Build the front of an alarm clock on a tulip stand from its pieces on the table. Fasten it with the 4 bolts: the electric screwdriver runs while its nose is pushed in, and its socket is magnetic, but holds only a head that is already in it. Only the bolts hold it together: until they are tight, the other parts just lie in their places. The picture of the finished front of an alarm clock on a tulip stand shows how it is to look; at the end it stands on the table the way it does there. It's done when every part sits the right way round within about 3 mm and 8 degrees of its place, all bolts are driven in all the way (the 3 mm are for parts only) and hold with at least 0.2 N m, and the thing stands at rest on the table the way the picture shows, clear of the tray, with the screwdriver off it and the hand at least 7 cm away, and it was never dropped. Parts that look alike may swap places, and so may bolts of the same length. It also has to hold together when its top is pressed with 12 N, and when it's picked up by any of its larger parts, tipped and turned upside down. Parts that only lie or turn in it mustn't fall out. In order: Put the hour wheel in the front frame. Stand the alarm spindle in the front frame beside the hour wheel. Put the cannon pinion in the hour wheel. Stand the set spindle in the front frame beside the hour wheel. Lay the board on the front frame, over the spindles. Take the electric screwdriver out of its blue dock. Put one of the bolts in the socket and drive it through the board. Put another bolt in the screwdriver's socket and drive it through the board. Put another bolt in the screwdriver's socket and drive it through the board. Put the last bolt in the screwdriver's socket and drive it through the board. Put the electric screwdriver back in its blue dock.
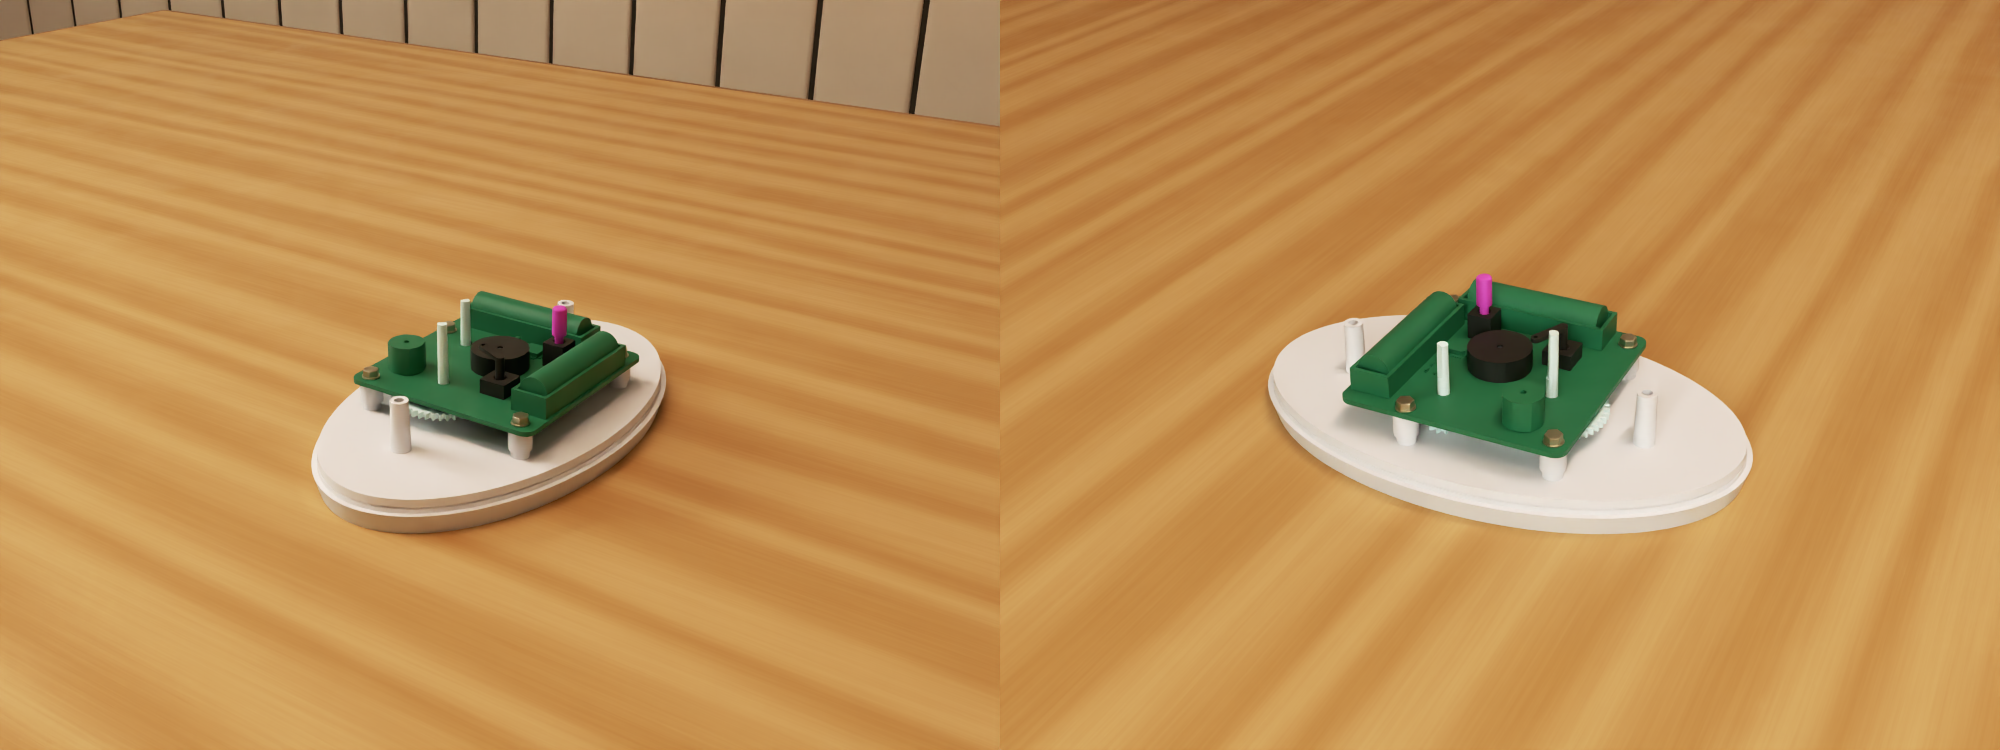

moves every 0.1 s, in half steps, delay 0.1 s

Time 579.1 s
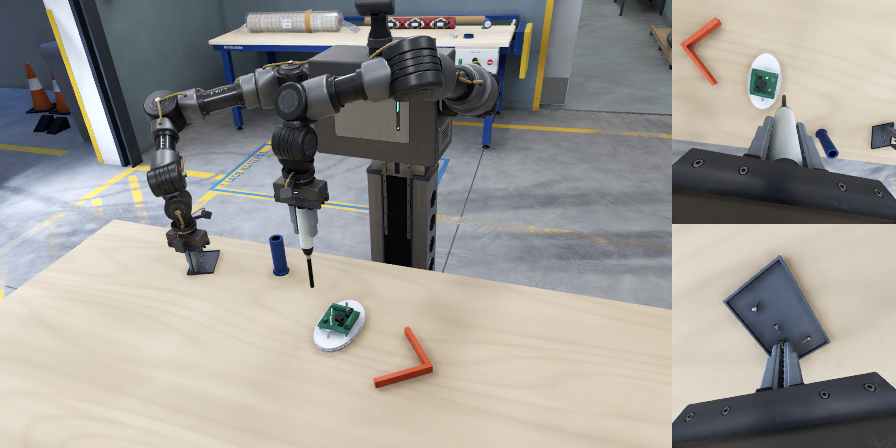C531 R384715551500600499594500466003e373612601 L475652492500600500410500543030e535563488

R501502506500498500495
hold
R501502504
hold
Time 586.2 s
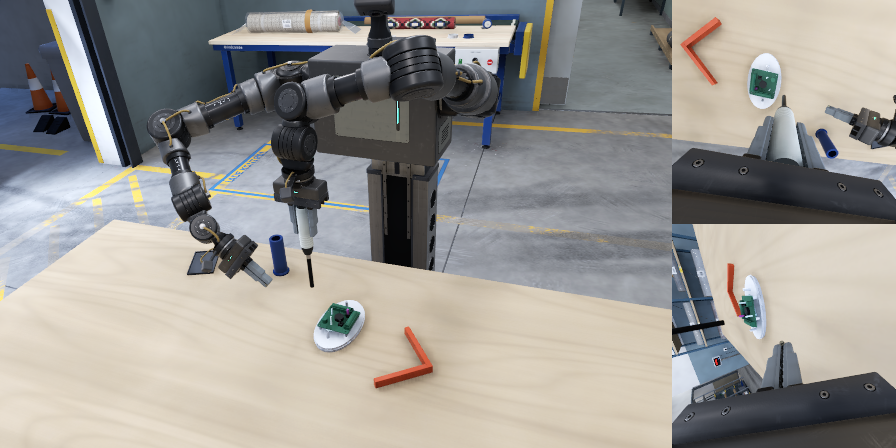C531 R449700509575556464438578491002e379621582 L475651492500600500410500543030e535563488

R557488459415454512500
R559490461413456512500
R559488461411460513500
R557488461413466512500
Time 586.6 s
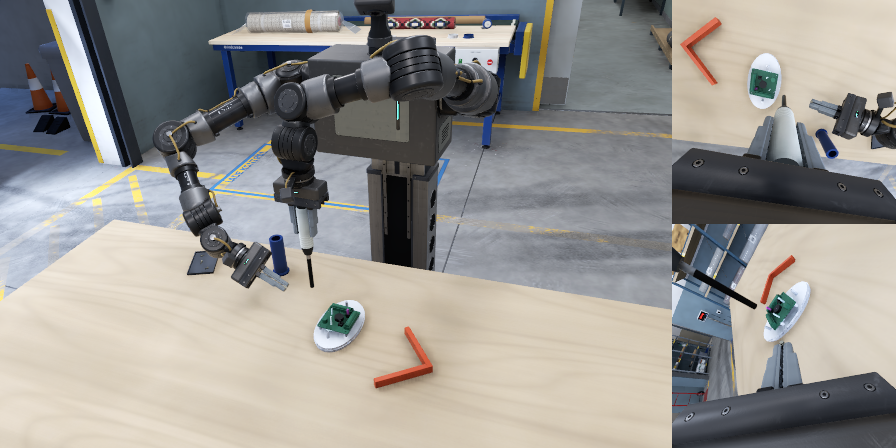C531 R461698500583539461445547431002e385628575 L475652492500600500410500543030e535563487

R556490464421474513500
R554492466433480510500
R548494474455488508500
R539496480476494503500
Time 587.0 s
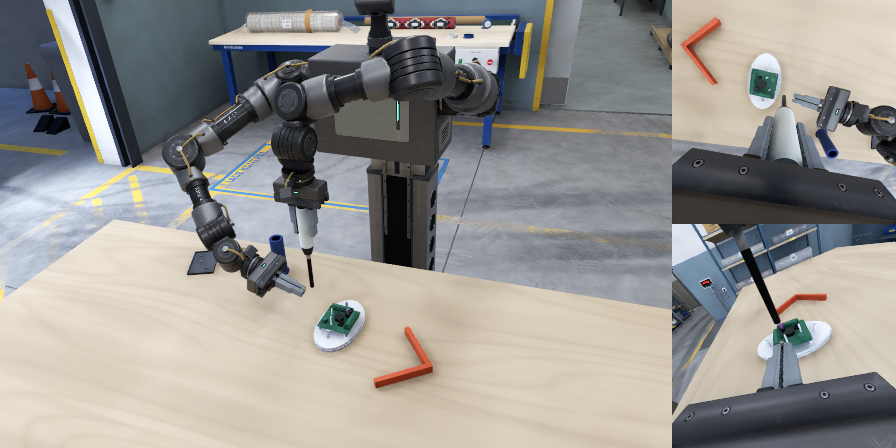C531 R472696493587526458456505410002e391634568 L475651492500600500410500543030e535563487

R526498486490498502500
R515500493496498501500
hold
R502498500500500500500
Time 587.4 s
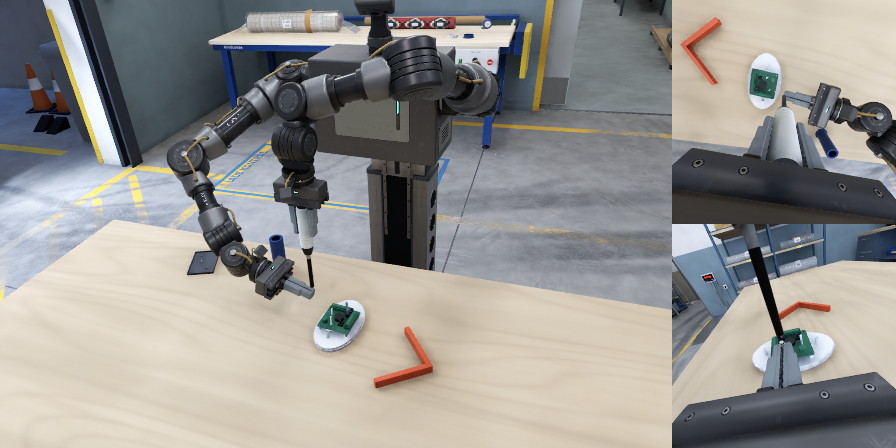C531 R475696491588525459457500410002e393636566 L475651492500600500410500543030e535563487

hold
hold
R500500502
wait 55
L500502502
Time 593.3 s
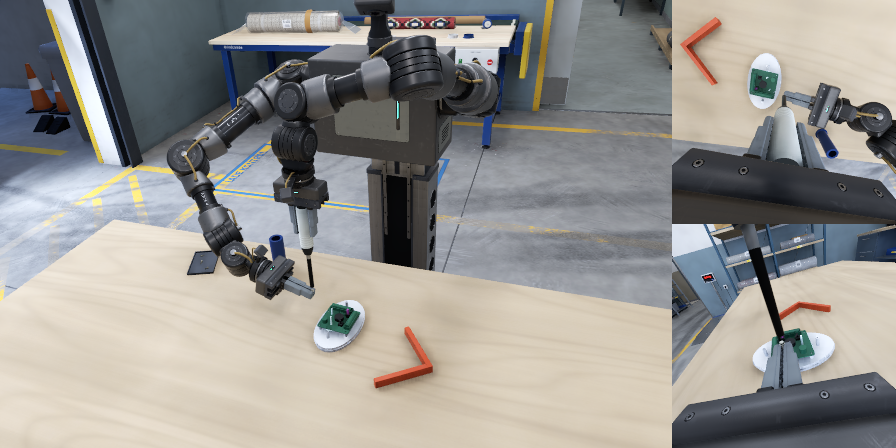C531 R475696491587525458457500410002e393635566 L475651492500600500410500543030e535563487

L501506504
L501508504
L500508502
L500506500
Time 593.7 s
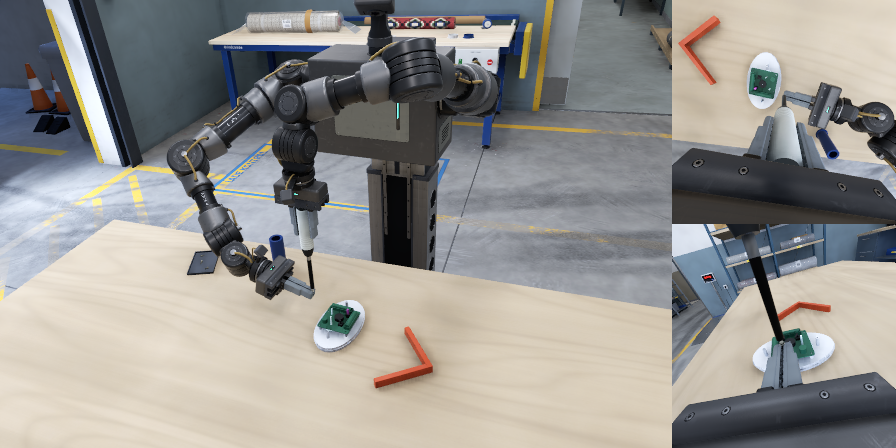C531 R475696491587525458457500410002e393635566 L475653492500600500410500543030e534564487

L500504500
L500502500
L500502500
hold
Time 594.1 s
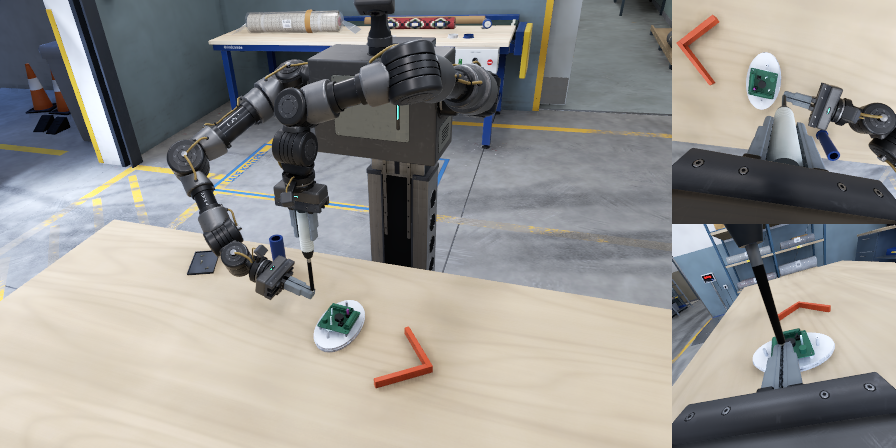C531 R475696491587525458457500410002e393635566 L475654492500600500410500543030e534565487

L502502500
hold
hold
hold
hold
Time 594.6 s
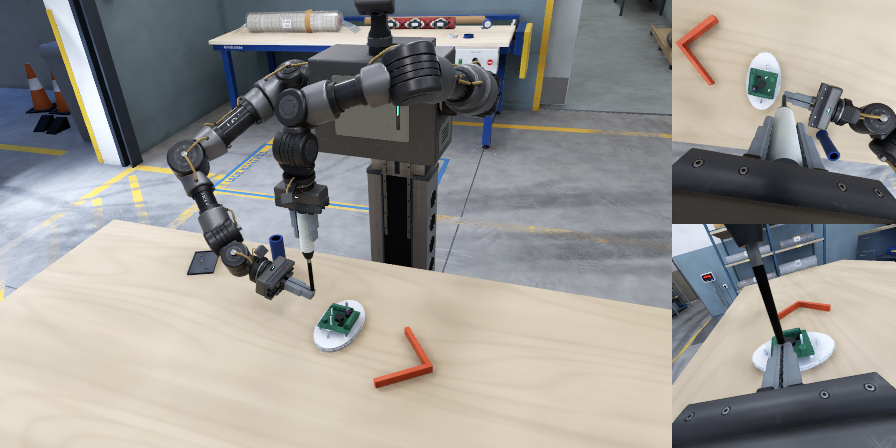C531 R475696491587525458457500410002e393635566 L475654492500600500410500543030e534565487

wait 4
L500500502
hold
hold
L500500500
hold
hold
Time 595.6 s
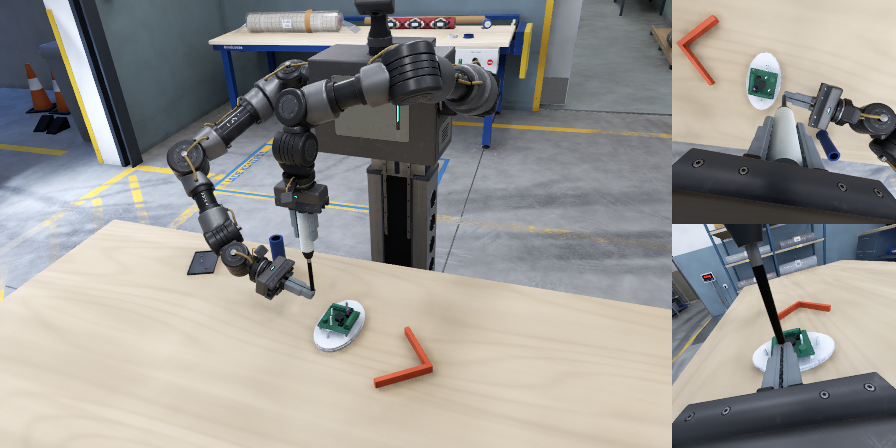C531 R475696491587525458457500410002e393635566 L475654492500600500410500543030e534565487

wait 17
L500504500
L500508500
L502508500
L502508502
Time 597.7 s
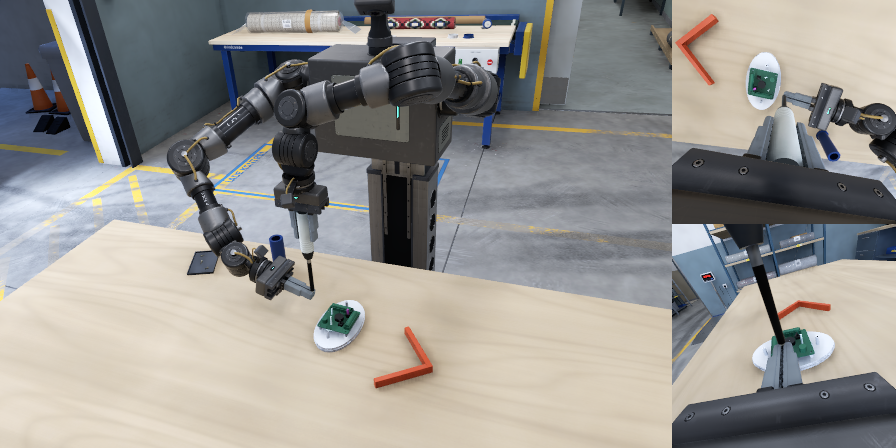C531 R475697491587525458457500410002e393635566 L475655492500600500410500543030e534565487

hold
hold
hold
hold
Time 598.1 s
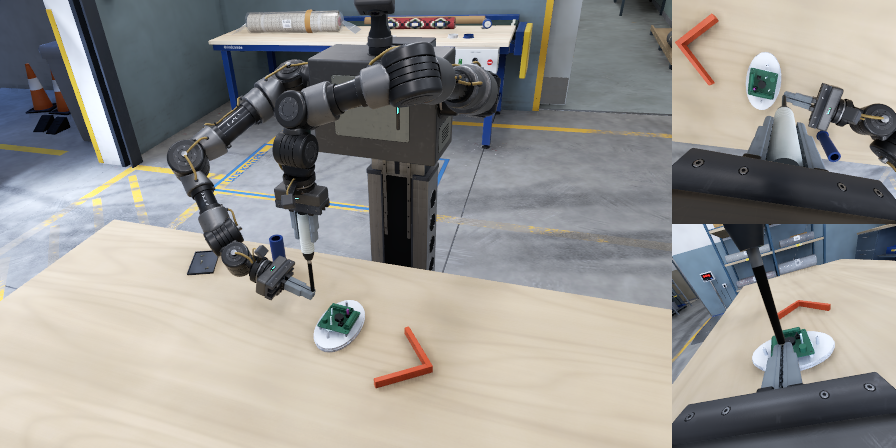C531 R475696491587526458457500410002e393635566 L475655492500600500410500543029e534566487

L500504500500500500500
hold
hold
L500500502
L500498502
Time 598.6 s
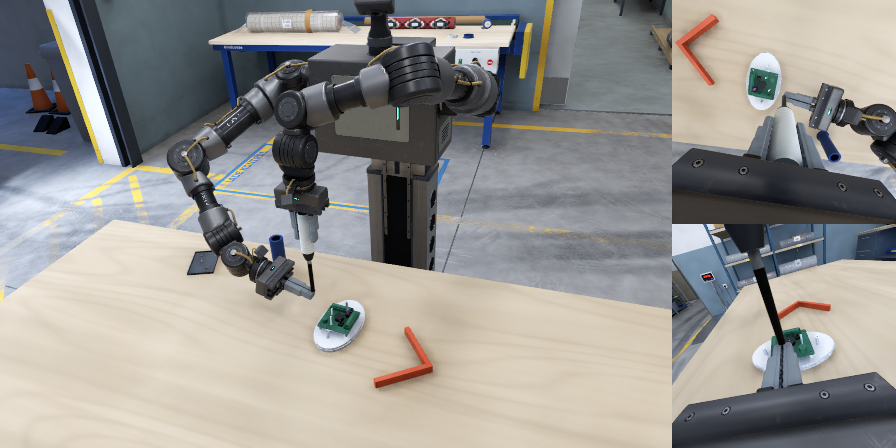C531 R475696491587525458457500410002e393635566 L475655492500600500410500543030e534566487

L500498502
hold
L500500500
hold
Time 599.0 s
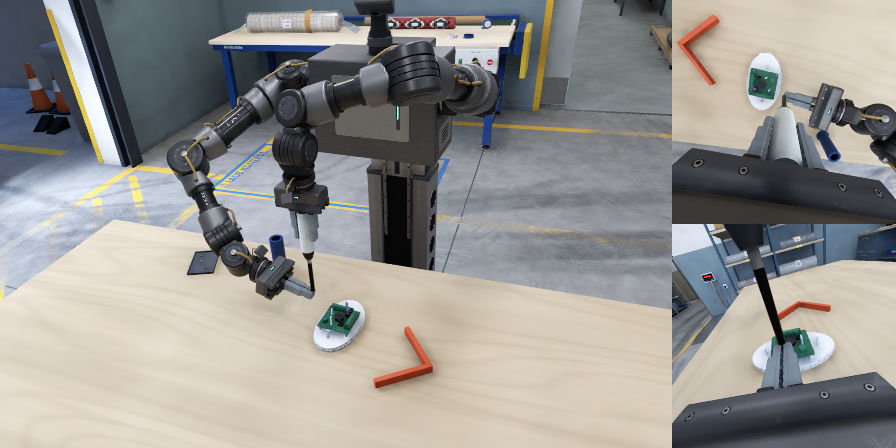C531 R475696491587525458457500410002e393635566 L475655492500600500410500543030e534565487

hold
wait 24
R500498500500500500515
R500498500500500500508
hold
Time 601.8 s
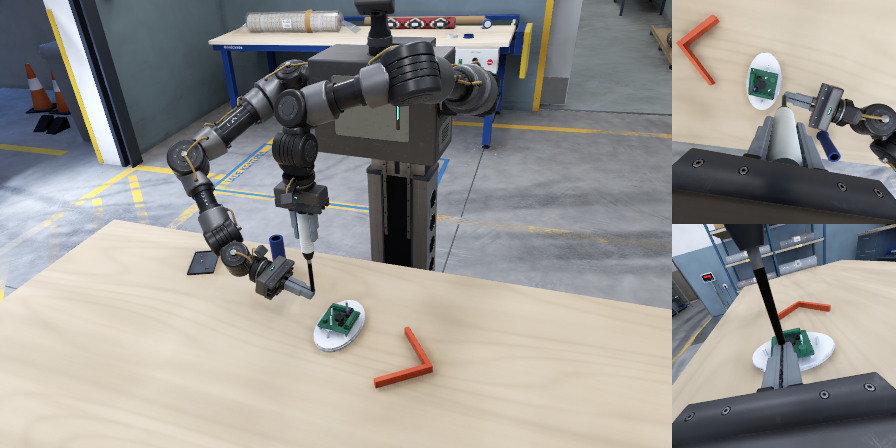C531 R475696491587525458457500410009e393635566 L475655492500600500410500543030e534565487

hold
hold
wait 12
R498498502 L504494501
R491496506500500502500e493486497 L510488500
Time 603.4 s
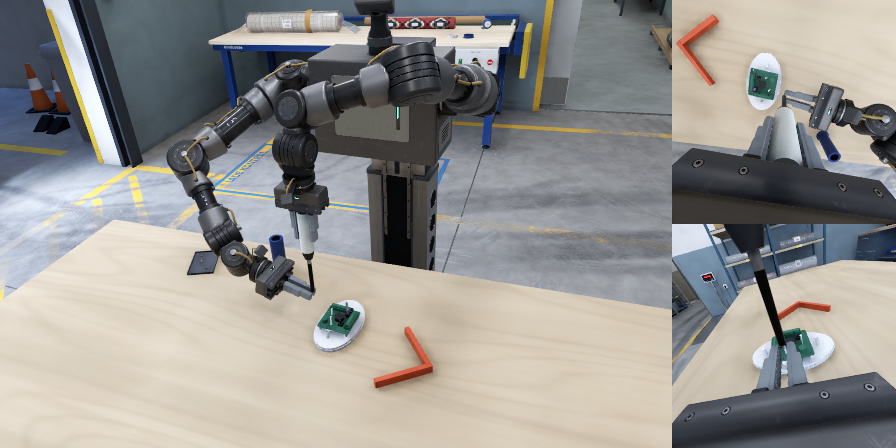C531 R475696491587525458457500410010e393635566 L475655492500600500410500543030e534565487

R496496501504500509500 L524488497
R512498491510500518500 L542494493
R537504480514500526500 L563504487
R555510470515500534490 L578516483
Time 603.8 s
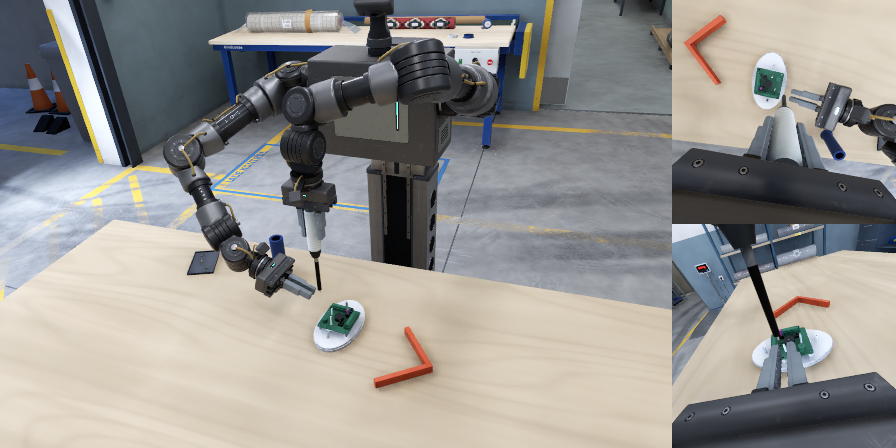C531 R477696490584537460457501410010e394628561 L483654491500600499410500543030e542564483

R562512466516500536500 L581524485
R557514468515500534500 L575528488
R542518477514500526500 L560530492
R526520486508500517500 L540532496e529514484
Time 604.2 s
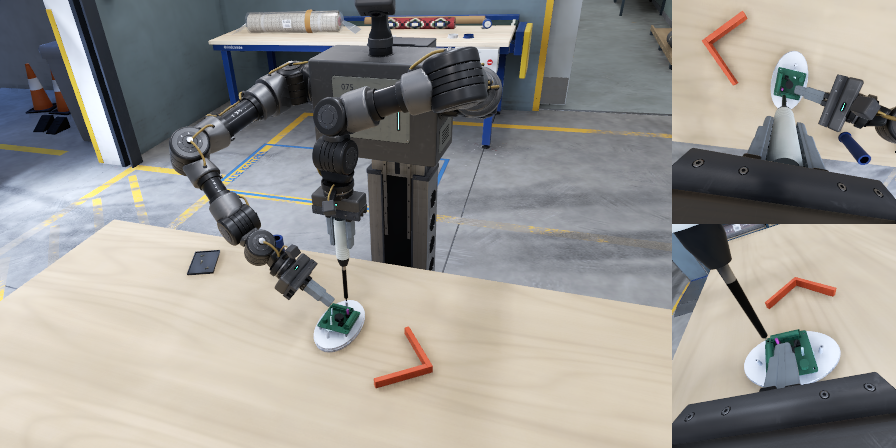C531 R489699484573558465457501410000e404620547 L498660488500600500410500543030e554568476

R513516493504500509500 L522530497
R503510497 L510526500
R502504500 L502518502
L500510500
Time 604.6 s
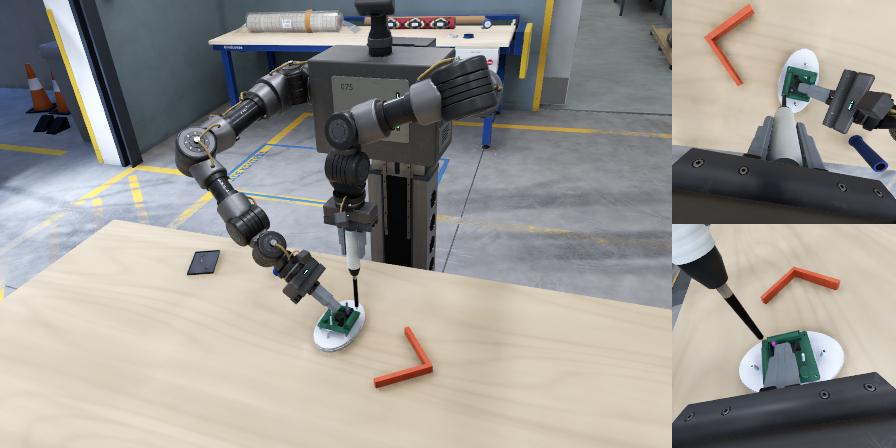C531 R490702483571562466457501410000e407620544 L501666487500600500410500543030e556571474

L500504500
R500500500
hold
hold
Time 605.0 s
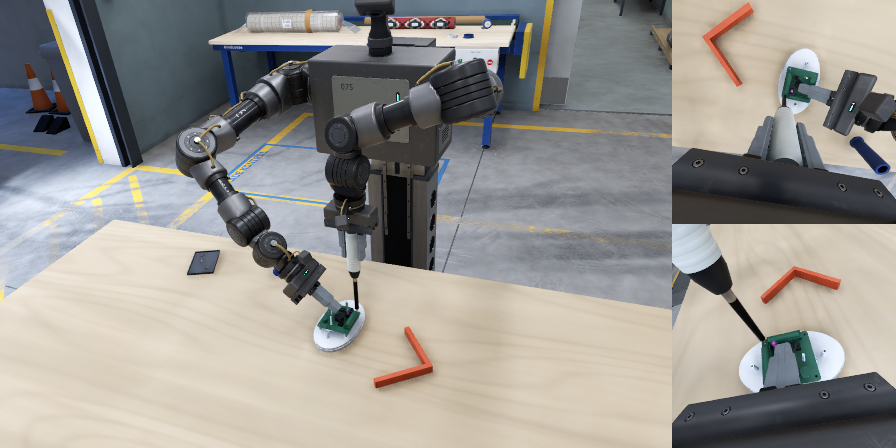C531 R490702482571562466457501410000e407620544 L501667487500600500410500543030e555571474

hold
hold
hold
hold
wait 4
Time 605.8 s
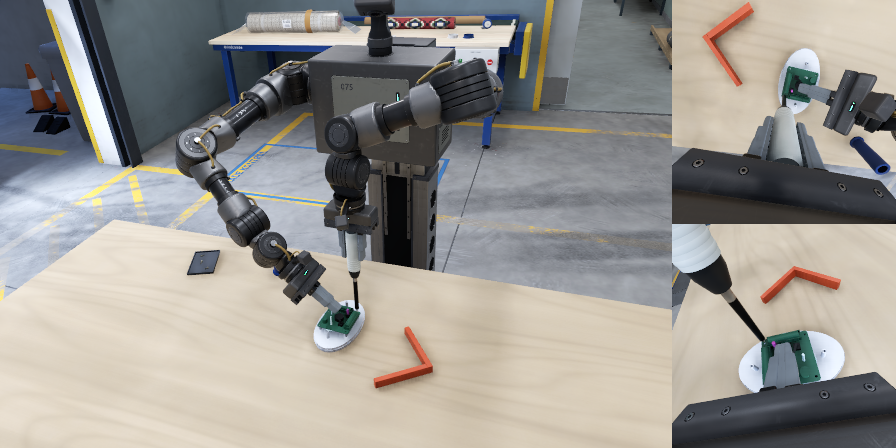C531 R490702482571562466457501410000e407620544 L501667487500600500410500543030e555571474

hold
hold
hold
hold
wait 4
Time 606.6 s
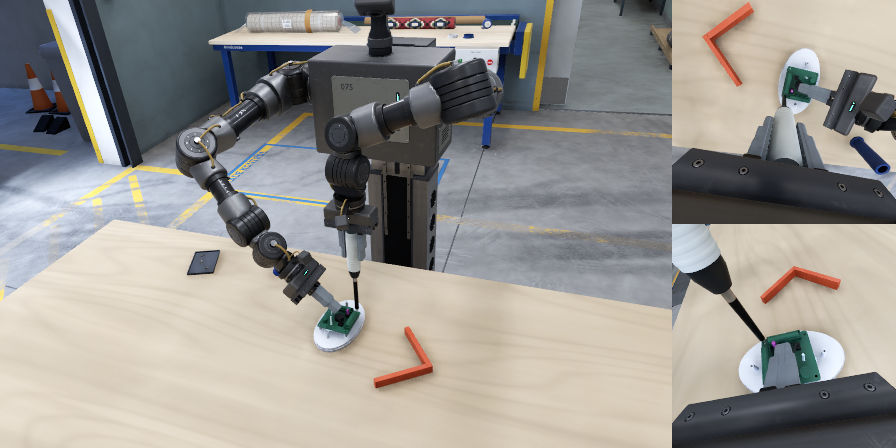C531 R490702482571562466457501410000e407620544 L501667487500600500410500543030e555571474

hold
hold
hold
hold
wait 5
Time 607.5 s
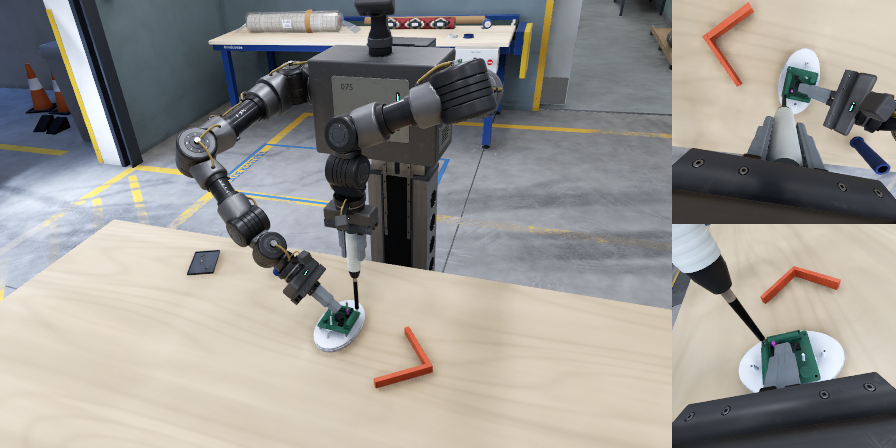C531 R490702482571562466457501410000e407620544 L501667487500600500410500543030e555571474

hold
hold
hold
hold
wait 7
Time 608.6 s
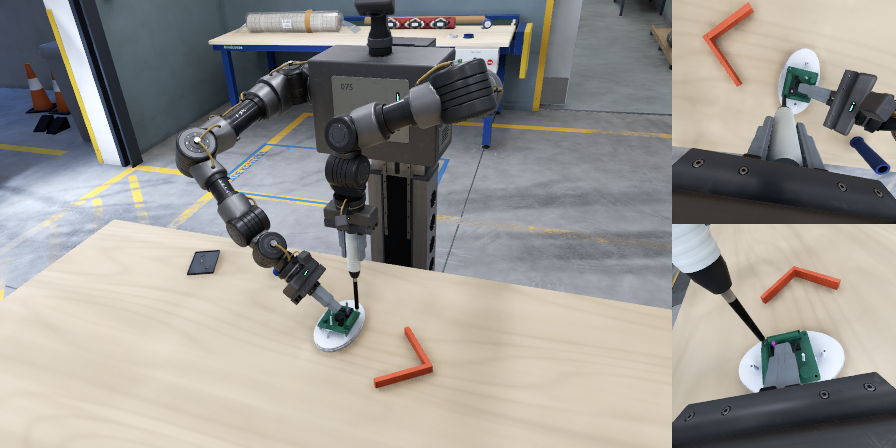C531 R490702482571562466457501410000e407620544 L501667487500600500410500543030e555571474

hold
hold
hold
hold
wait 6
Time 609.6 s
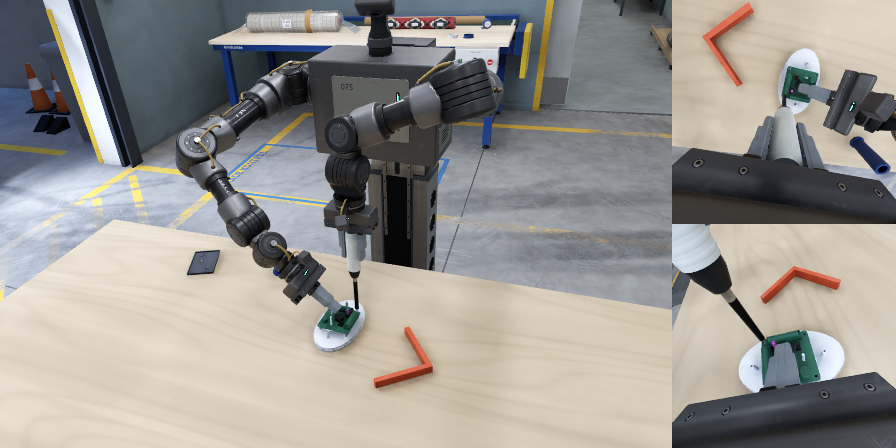C531 R490702482571562466457501410000e407620544 L501667487500600500410500543030e555571474

hold
hold
hold
hold
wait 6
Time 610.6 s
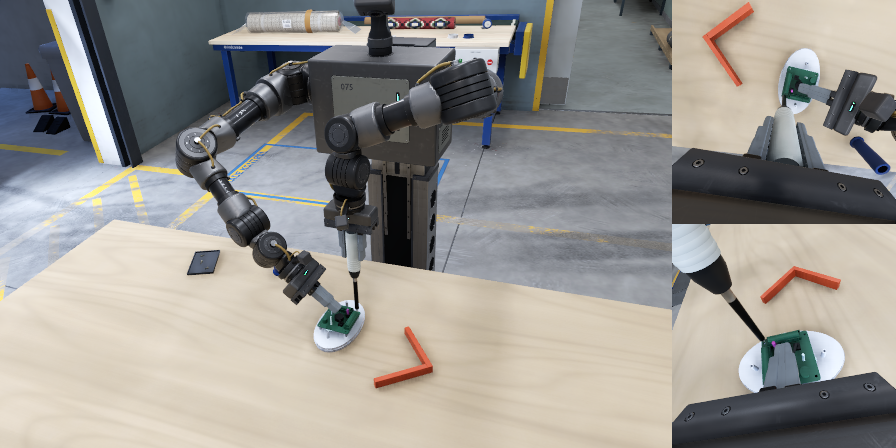C531 R490702482571562466457501410000e407620544 L501667487500600500410500543030e555571474

hold
hold
hold
hold
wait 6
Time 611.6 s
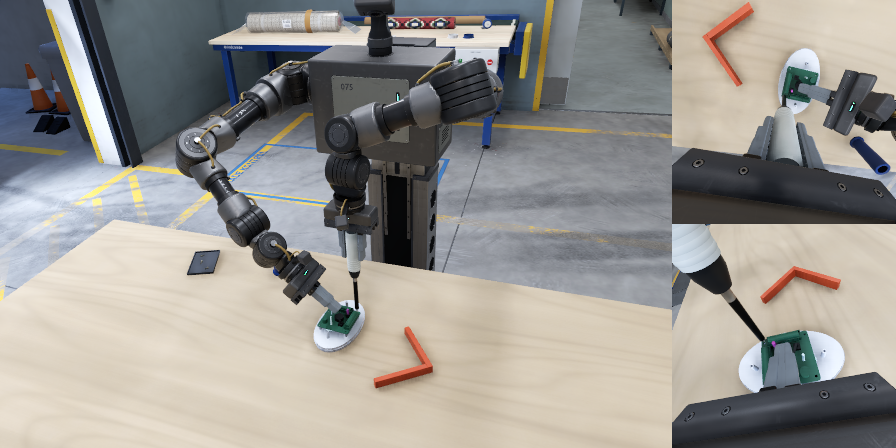C531 R490702482571562466457501410000e407620544 L501667487500600500410500543030e555571474

hold
hold
hold
hold
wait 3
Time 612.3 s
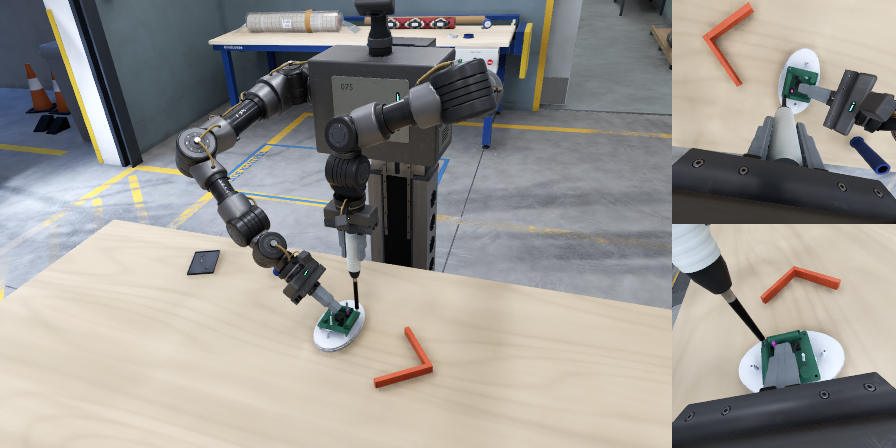C531 R490702482571562466457501410000e407620544 L501667487500600500410500543030e555571474

hold
hold
hold
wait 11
R500504502 L500498502
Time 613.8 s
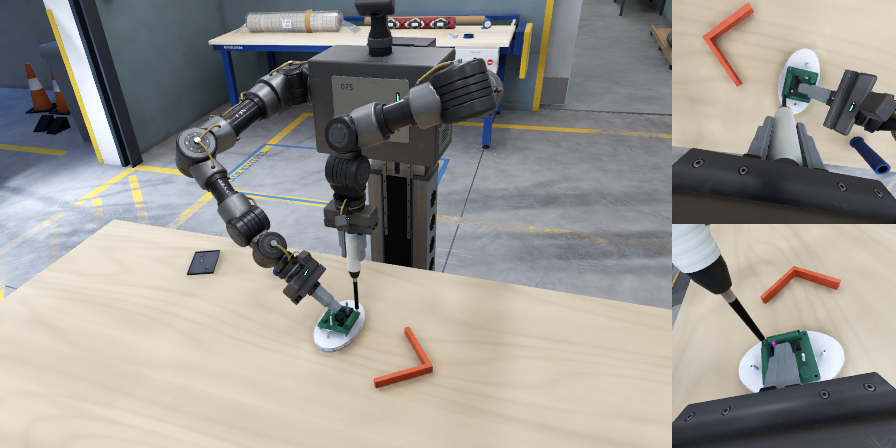C531 R490702482571562466457501410000e407620544 L501667487500600500410500543030e555571474

R500512502 L501500504
R500514500 L501502504
R500512500 L500502502
R500510500 L500502500
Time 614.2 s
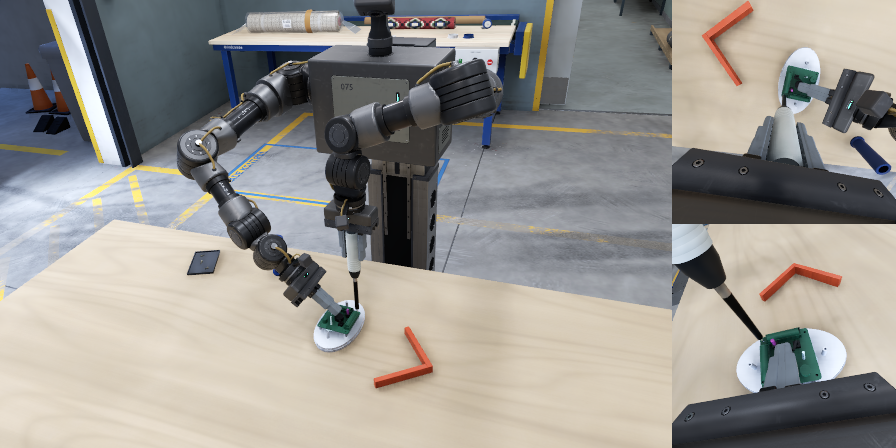C531 R490704482571562466457500410000e408622544 L501667488500600500410500543030e555572474

R500508502 L500502500
R500506500 L500502500
R500506500
L500502500
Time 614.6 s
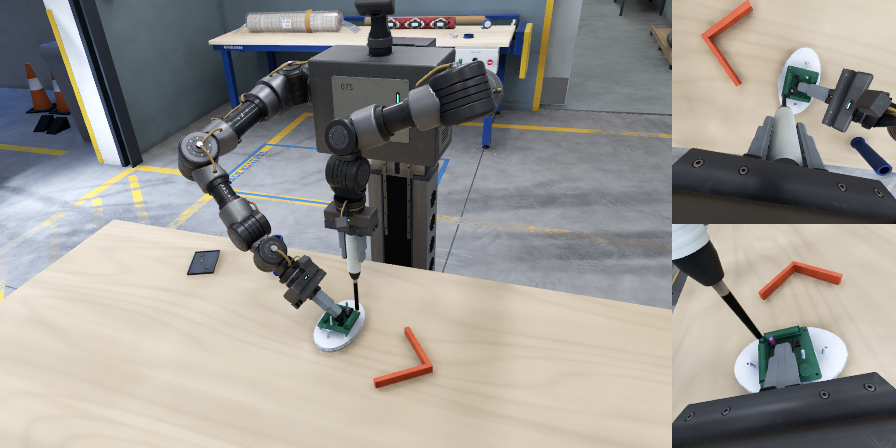C531 R491705482571562466457500410000e408623544 L501668488500600500410500543030e555572474

L500502500
L500502500
hold
L500500500
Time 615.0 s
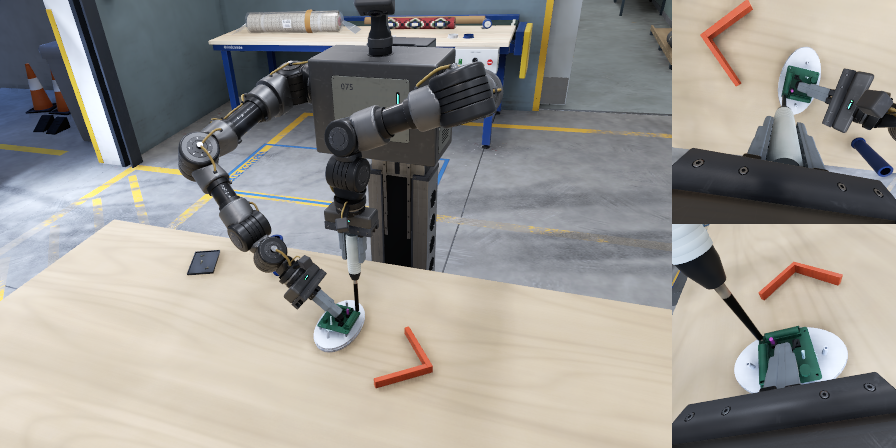C531 R491705482571561466457500410000e408623544 L501669488500600500410500543030e555573474

L500500500
hold
L500500500
hold
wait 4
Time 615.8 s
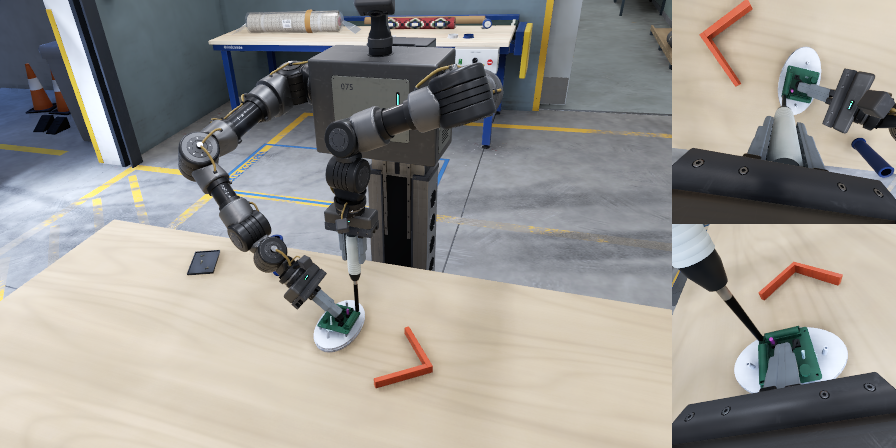C531 R491705482571561466457500410000e408623544 L501669488500600500410500543030e555573474

L500502500
L500506500
L500510500
L500510500
hold
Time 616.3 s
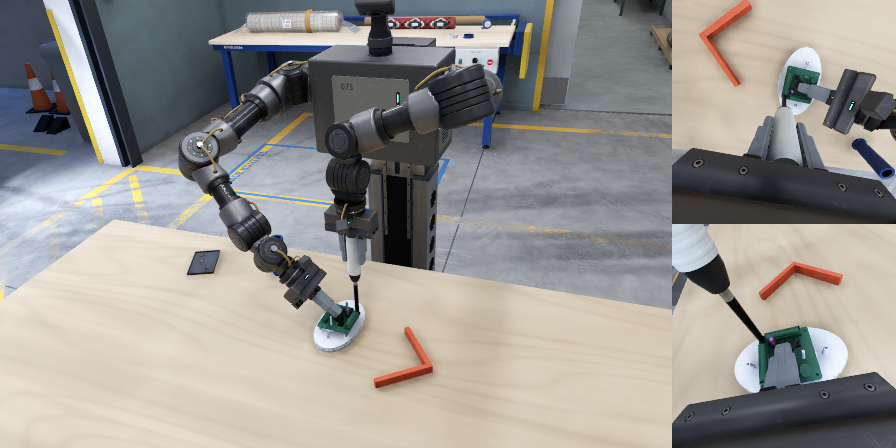C531 R491705483571561466457500410000e408623544 L501670488500600499410500543030e554574473

hold
hold
L502508500
hold
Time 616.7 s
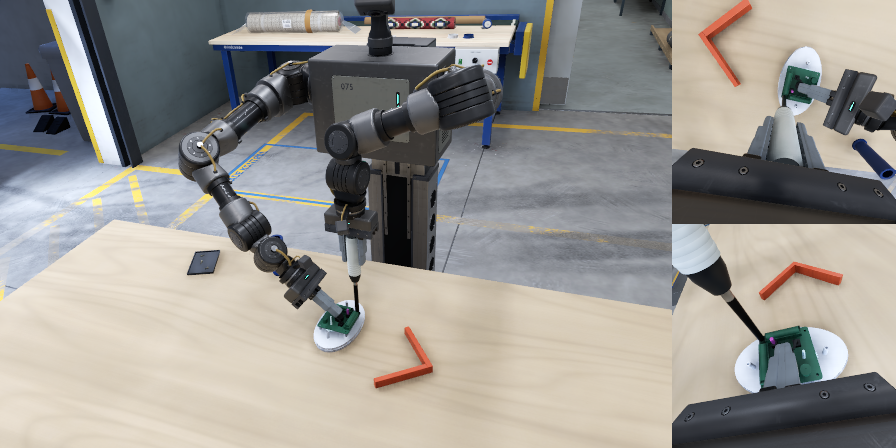C531 R491705483571561466457500410000e408623544 L501670488500600499410500543030e554574473

hold
L500508500
hold
L500508500
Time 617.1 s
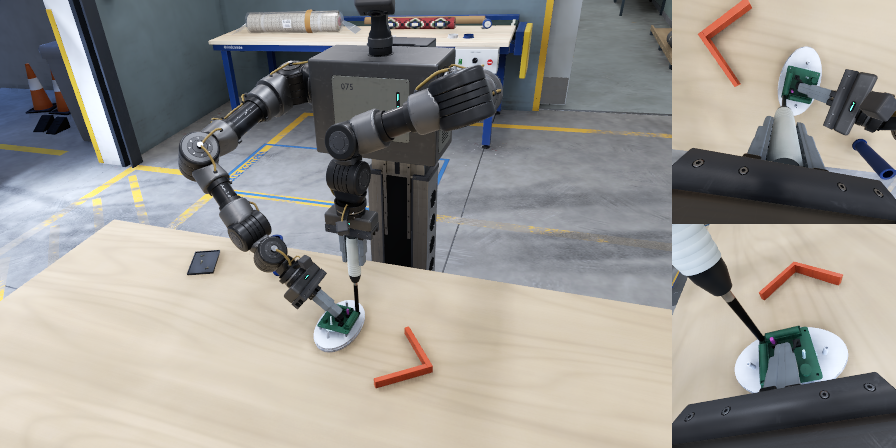C531 R491705483571561466457500410000e408623544 L501671488500600499410500543030e554574473

hold
hold
L502510500
hold
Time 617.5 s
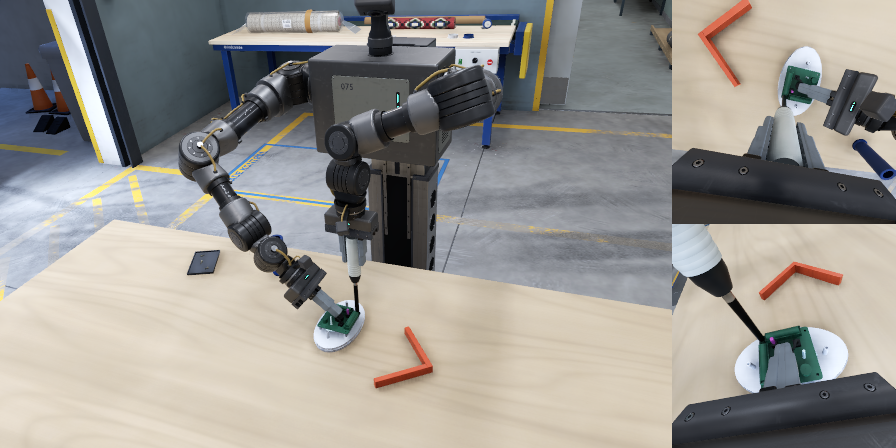C531 R491705483571561466457500410000e408623544 L501671488500600499410500543030e554574473

L500508500
hold
L500508500
hold
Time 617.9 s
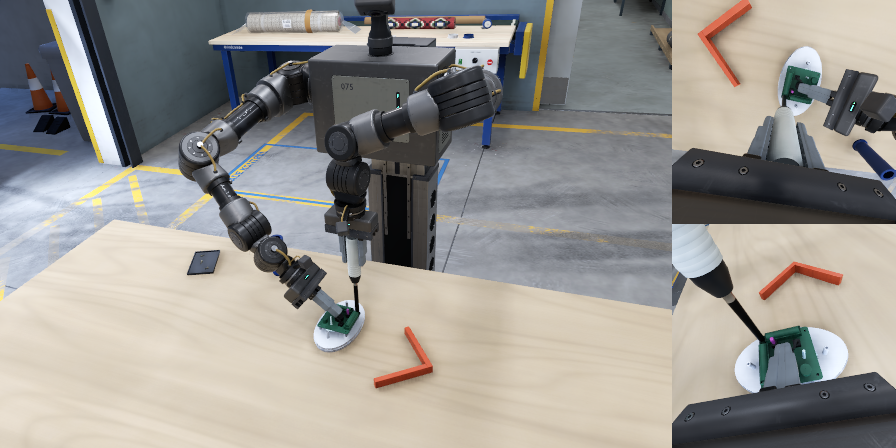C531 R491705483571561466457500410000e408623544 L501671488500600499410500543030e554574473

hold
L502510500
hold
hold
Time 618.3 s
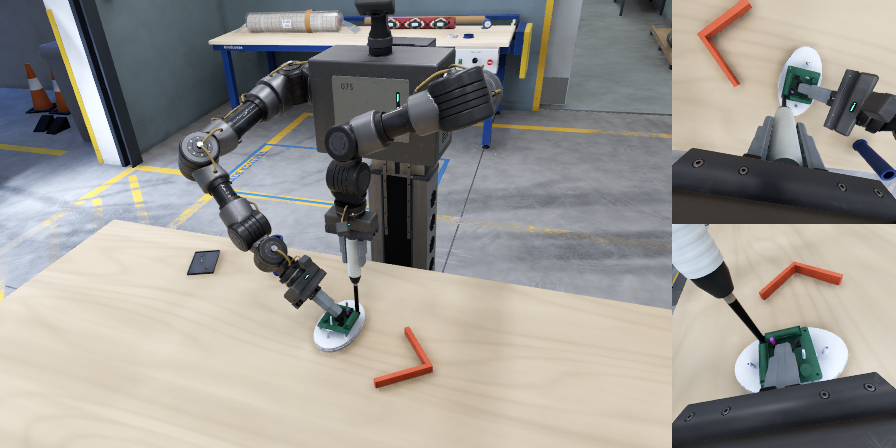C531 R491705483571561466457500410000e408623544 L501671488500600499410500543030e555575473

hold
L500508500
hold
hold
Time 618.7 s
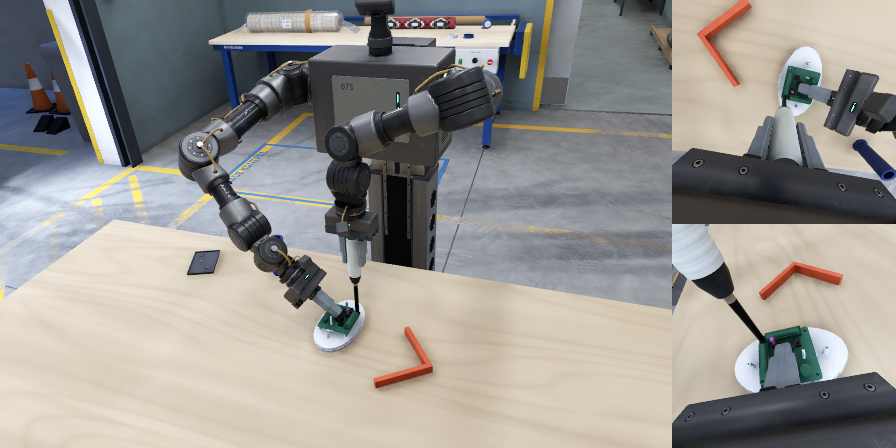C531 R491705483571561466457500410000e408623544 L501671488500600499410500543030e554575473

hold
L500510500
hold
hold
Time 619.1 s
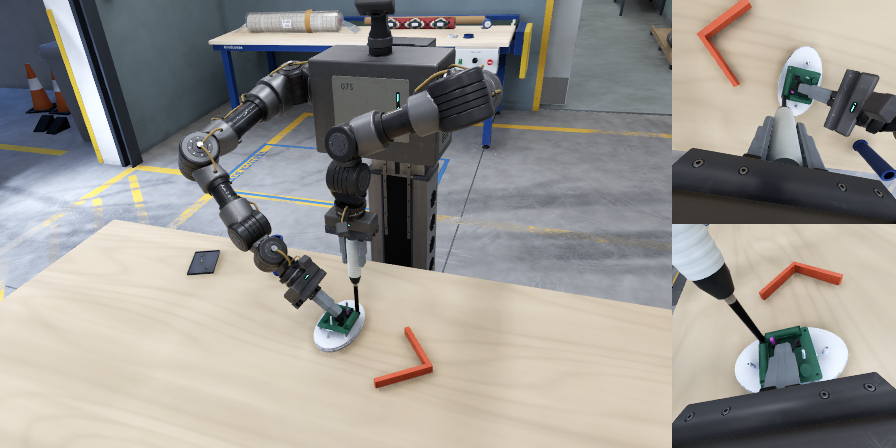C531 R491705483571561466457500410000e408623544 L501671488500600499410500543030e554575473

hold
hold
hold
hold
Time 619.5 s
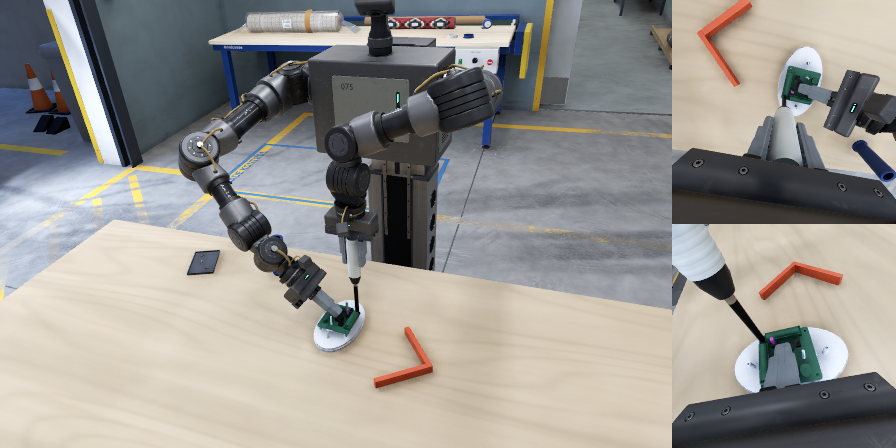C531 R491705483571561466457500410000e408623544 L501671488500600500409500542030e554575473

hold
hold
L502510500
hold
hold
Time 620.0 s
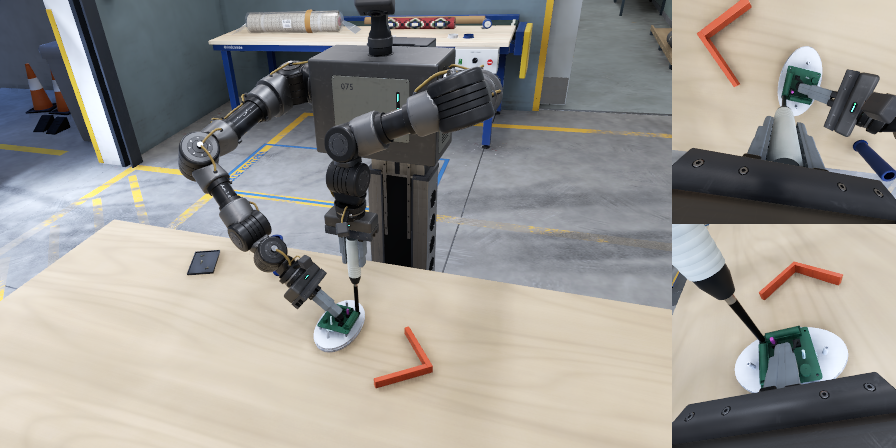C531 R491705483571561466457500410000e408623544 L501672488500600499410500543030e554575473

L500508500
hold
hold
hold
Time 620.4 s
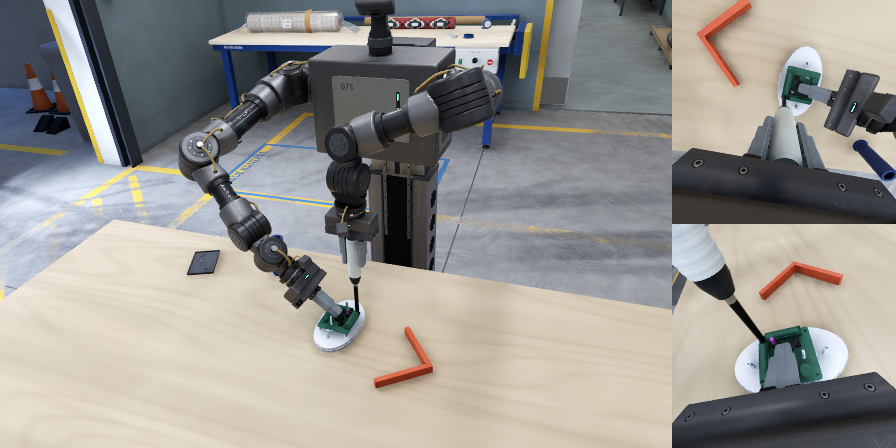C531 R491705483571561466457500410000e408623544 L501672488500600499410500543030e554575473

Le520642467
hold
hold
hold
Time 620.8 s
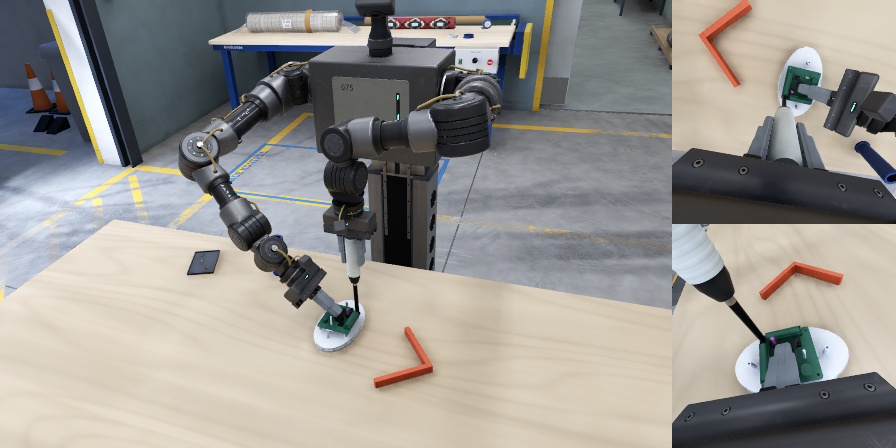C531 R490705483571561466457500410000e408623544 L501671488501600498410502543030e556592469

hold
hold
hold
hold
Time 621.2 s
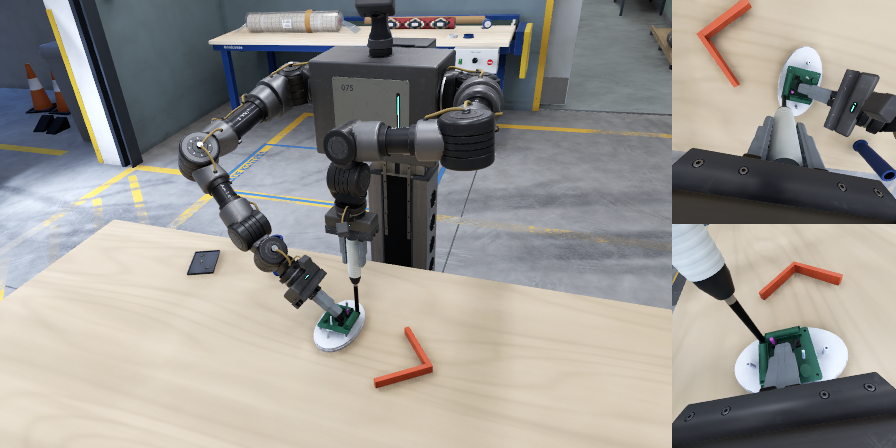C531 R491705483571561466457500410000e408623544 L501671488500600499410501543030e557592469

hold
hold
hold
hold
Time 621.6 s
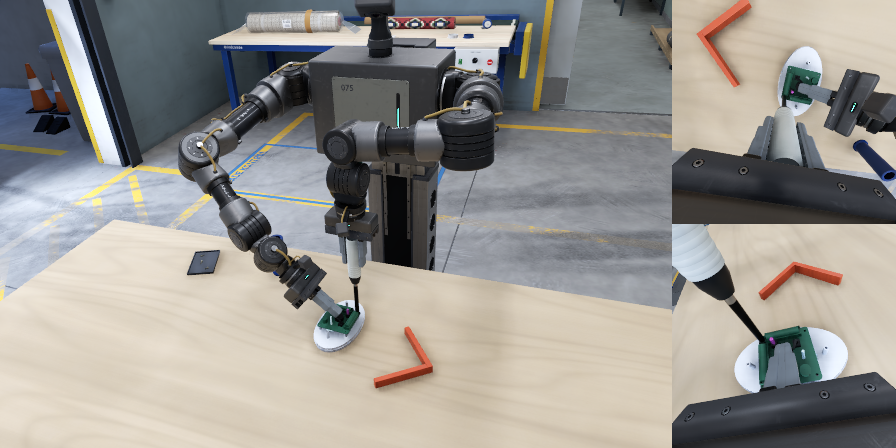C531 R491705483571561466457500410000e408623544 L501672488500600499410501543030e557592469

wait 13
L502498500e500490500
L502484500e501466504
L500470498e502448508
L500458500e502440512
